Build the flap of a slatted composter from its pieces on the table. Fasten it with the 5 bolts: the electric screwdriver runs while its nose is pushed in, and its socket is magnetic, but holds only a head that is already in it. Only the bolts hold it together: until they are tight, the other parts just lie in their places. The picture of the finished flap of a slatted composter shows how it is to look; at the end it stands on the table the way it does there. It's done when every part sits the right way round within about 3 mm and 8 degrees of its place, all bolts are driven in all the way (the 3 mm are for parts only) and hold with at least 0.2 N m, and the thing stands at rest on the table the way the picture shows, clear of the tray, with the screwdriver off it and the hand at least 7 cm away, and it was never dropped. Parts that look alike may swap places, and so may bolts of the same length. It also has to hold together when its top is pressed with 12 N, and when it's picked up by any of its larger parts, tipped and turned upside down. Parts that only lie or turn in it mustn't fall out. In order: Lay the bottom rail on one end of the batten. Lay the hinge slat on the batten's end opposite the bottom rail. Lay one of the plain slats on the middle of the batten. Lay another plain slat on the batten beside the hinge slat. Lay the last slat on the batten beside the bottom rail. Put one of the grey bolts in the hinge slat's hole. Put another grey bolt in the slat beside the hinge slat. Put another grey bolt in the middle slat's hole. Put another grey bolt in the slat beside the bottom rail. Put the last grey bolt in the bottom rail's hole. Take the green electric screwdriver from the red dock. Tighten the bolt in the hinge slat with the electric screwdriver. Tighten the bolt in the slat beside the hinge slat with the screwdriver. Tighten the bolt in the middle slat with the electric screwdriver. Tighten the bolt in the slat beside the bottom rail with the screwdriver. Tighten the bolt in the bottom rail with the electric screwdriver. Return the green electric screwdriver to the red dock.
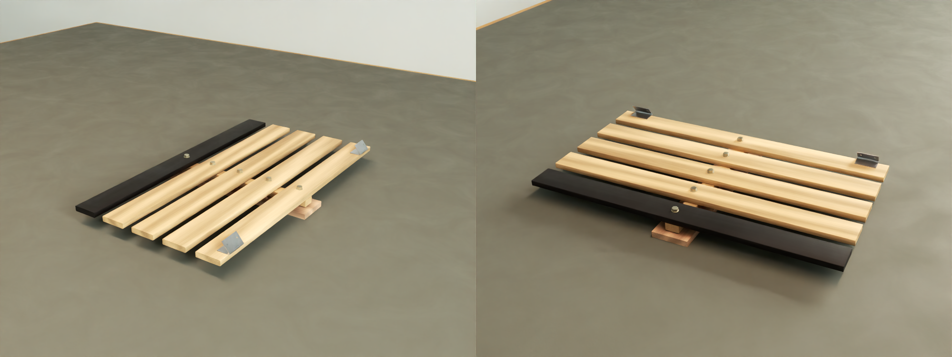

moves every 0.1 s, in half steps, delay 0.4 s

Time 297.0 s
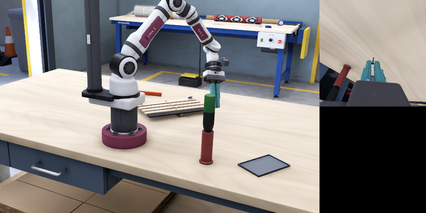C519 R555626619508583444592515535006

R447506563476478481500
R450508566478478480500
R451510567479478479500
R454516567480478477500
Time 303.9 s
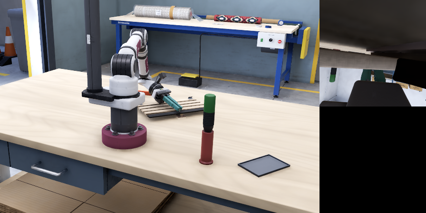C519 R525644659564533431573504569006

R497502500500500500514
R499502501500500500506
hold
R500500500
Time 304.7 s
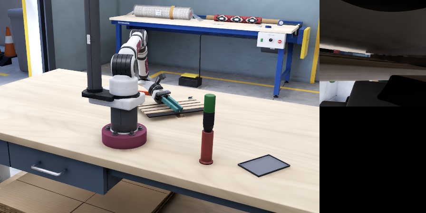C519 R525645660564533431573504569012

hold
hold
hold
hold
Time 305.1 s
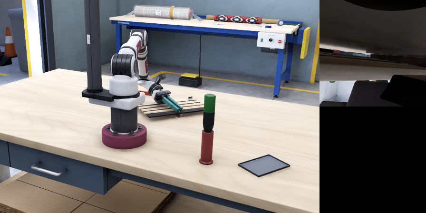C519 R525645659564533431573504569012

hold
hold
hold
hold
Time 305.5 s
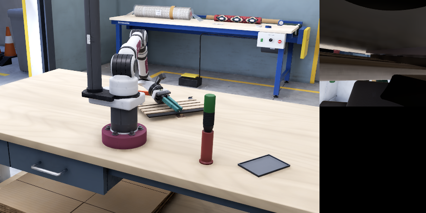C519 R525645659564533431573504569012

hold
hold
hold
hold
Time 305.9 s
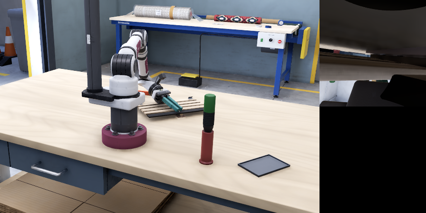C519 R525645659564533431573504569012

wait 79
R500496500
R500486500
R503472497
R507458493504504501500
R516446485510510502500
R529440469517518500500
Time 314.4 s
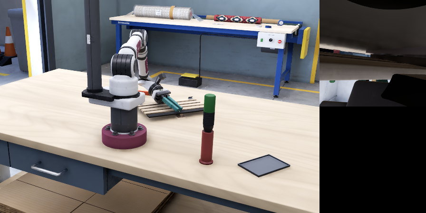C519 R525644659564533431573504569012

R539438457523524500500
R543442450524526499500
R543448447524528499500
R537454447524528499500
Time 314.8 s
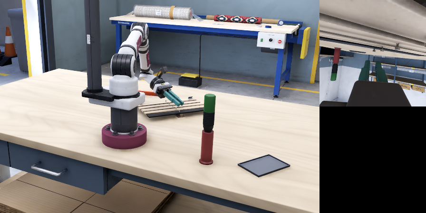C519 R527635657560538430576501565012

R533458445525528497500
R532460441524528496500
R530464440524530496500
R529466441524530496500
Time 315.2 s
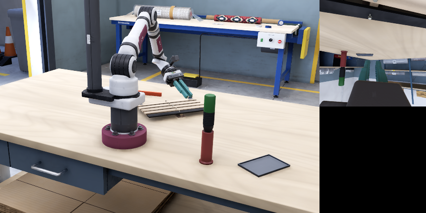C519 R536623646547551428587490549012

R527466442523528495540
R525466442523528495540
R522468442521530493540
R522472442521530493540
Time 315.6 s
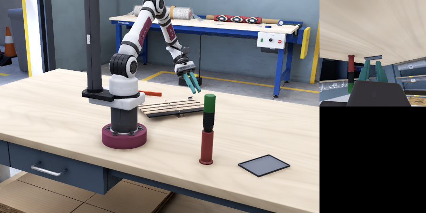C519 R542615634533564430594481528012

R520474441521530493500
R516476439521530493500
R513476439520530492500
R511474439520530492500
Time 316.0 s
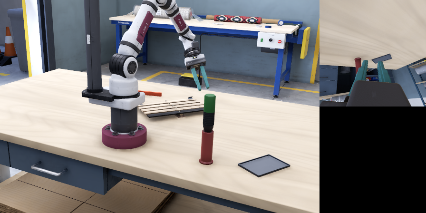C519 R547609622522574437597475504036

R509472441520530492500
R508474442520532492500
R505476442518532490500
R502478442518530490500
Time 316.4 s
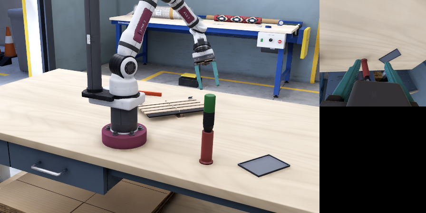C519 R550604609514583446593471480054

R498480441518530490500
R495480441518530490500
R491480439518532490500
R488480439517532489500
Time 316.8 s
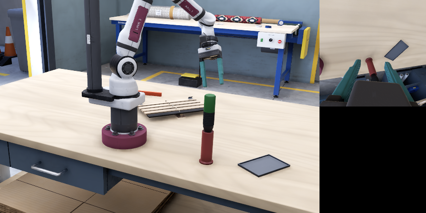C519 R551599597508590456584470455054

R488480439517532489500
R488482442517532489500
R488484445517532489500
R488484445517530489500
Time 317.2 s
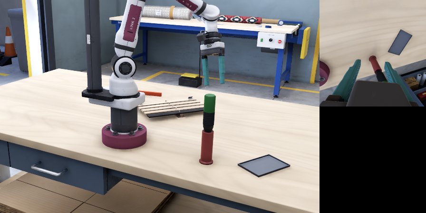C519 R550595584507595469570473434054

R488486445517530489500
R485488445517532489500
R482490445516532487500
R479492445516532487500
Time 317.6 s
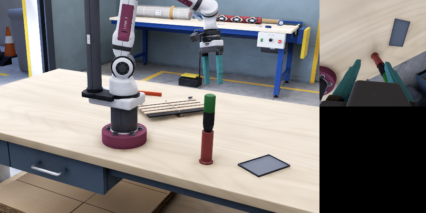C519 R546591571510598482548479415054

R478496446514532489500
R478500446514532489500
R479506447514530489500
R482514453513526487500
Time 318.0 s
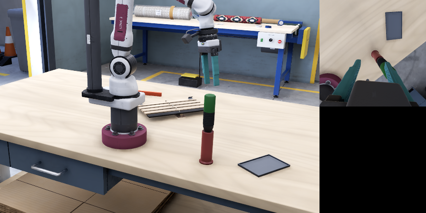C519 R543589561515598491529486405054

R488522465510520490500
R495524477506514494500
R500520489501508499500
hold
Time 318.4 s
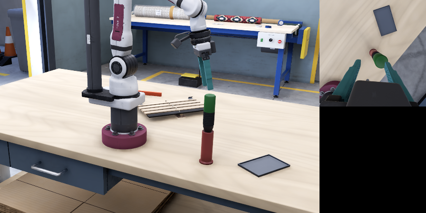C519 R538589551522597498507496400054

R499504499
hold
R500500500
hold
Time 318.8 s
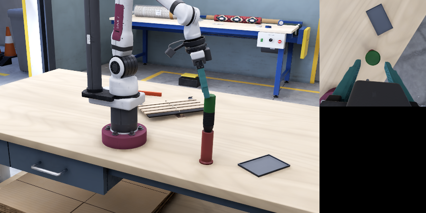C519 R537594547526597500498500400054

hold
hold
hold
hold
hold
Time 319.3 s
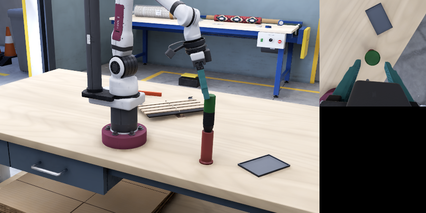C519 R537594547526597499498500400054

R501506501
R504516501
R507530501
R508542500
R511548500
R511548500
R511546500
R514546500
